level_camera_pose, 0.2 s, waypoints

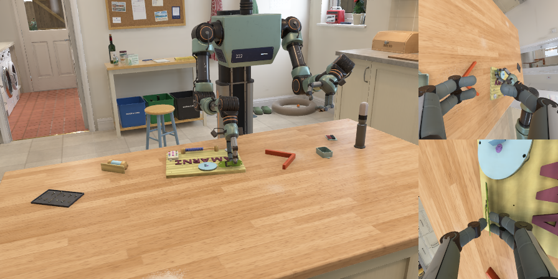R 79 577 1344, 6 82 -57, -8 57 81, 1, tips 0 -10 145, 12 8 147, -12 8 146. L 406 391 1449, -63 57 -52, -65 -76 -4, 37, tips 0 28 130, 12 -26 131, -12 -26 131. Base. Camera 617, -1 34 94, 100 4 0
R520644586506582443492557581001t500500500i500500500m500500500 L602598612437557448435424496037t500500500i500500500m500500500 B500500500

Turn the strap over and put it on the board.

R520645586506582443492557581000t500512495i500489496m500491496
